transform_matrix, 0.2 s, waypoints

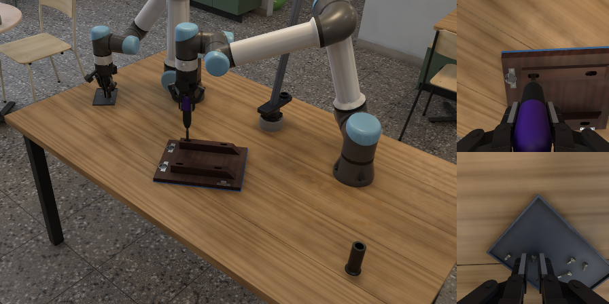R 330 -655 797, 0 -1 -100, -4 -100 1, 12. L 369 -129 966, 1 0 -100, -50 87 0, 31. Camera 1465 943 1866, -63 -50 -59, -64 77 4
right matrix: 0.999 -0.039 0.005 0.330 -0.039 -0.999 -0.005 -0.655 0.005 0.005 -1.000 0.797; gripper: 0.012
left matrix: -0.866 -0.500 0.010 0.369 -0.500 0.866 0.001 -0.129 -0.009 -0.004 -1.000 0.966; gripper: 0.031

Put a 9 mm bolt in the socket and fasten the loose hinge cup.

right matrix: 0.999 -0.039 0.000 0.323 -0.039 -0.999 -0.006 -0.654 0.001 0.006 -1.000 0.802; gripper: 0.013
left matrix: -0.866 -0.499 0.010 0.369 -0.499 0.866 0.002 -0.128 -0.009 -0.003 -1.000 0.964; gripper: 0.021
